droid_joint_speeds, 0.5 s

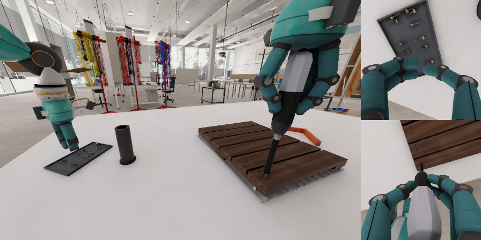R joints 102 77 -68 128 -79 90 -16, 386 -204 201, 0 -3 -100, 0 -100 3, 18, tips 0 -18 144, 12 18 145, -12 18 145. L joints 110 68 -111 93 -77 58 -92, 526 288 47, 0 0 -100, -69 -73 0, 6, tips 0 12 129, 12 -11 131, -12 -11 131. Torso joints 431. Base. Head -4 20. Camera 196 -7 247, 94 -7 -34, -8 -100 0

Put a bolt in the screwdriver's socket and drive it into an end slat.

[-0.03, -0.01, -0.01, 0.01, -0.04, -0.02, 0.01, 0.93, 0.000, -0.030, 0.019, 0.000, 0.025, 0.013, 0.000, 0.025, 0.013, 0.00, 0.00, 0.00, 0.00, 0.00, 0.00, 0.00, 0.95, 0.000, 0.000, 0.000, 0.000, 0.000, 0.000, 0.000, 0.000, 0.000, 0.000, 0.000, 0.000, 0.000, 0.00, 0.00]
